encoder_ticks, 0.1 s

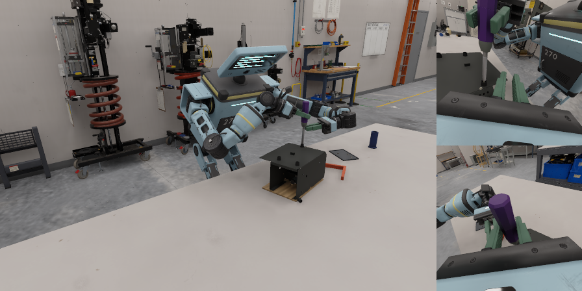R joints 92 15 -47 113 -133 67 21, 550 72 307, 54 76 -38, 82 -58 0, 27. L joints 98 40 -65 75 -27 88 -85, 513 134 225, -47 -87 -14, -88 47 0, 14. Torso joints 358. Base. Camera 1352 -924 624, -79 50 -35, 54 84 -4
3098,2217,1518,3330,531,2813,2286,27,3167,2505,1305,2900,1739,3055,1082,14,358,0,0,2048

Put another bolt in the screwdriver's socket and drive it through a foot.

3095,2217,1517,3330,529,2811,2287,0,3167,2505,1305,2900,1739,3054,1082,14,358,0,0,2048
